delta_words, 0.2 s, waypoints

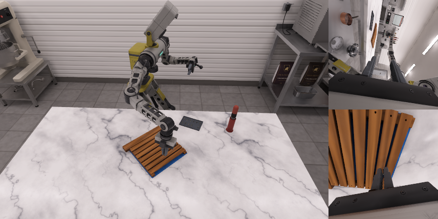R -9 924 692, -7 99 -12, 89 1 -45, 6. L 200 847 1478, -32 -1 -95, 0 -100 1, 40. Base. Camera 987, -1 65 76, 100 1 0

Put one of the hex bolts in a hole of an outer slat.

R left 33 up 4 near 41 tipnear 9 tipleft 4 close 6 L right 0 B500500500
